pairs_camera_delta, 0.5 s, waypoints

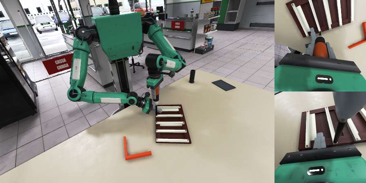R 154 132 905, 89 42 16, -11 55 -83, 0. L 110 20 785, 12 84 54, -56 50 -66, 35. Base. Camera 643, -11 -83 -55

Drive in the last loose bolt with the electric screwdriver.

R: position x=-5 y=+20 z=+13 rotation rx=+0.8 ry=-1.6 rz=+2.8 | L: position x=+1 y=-67 z=-32 rotation rx=+0.1 ry=-0.1 rz=+0.4 grip=-9 | base forward=+0 left=+0 turn_left=+0.0
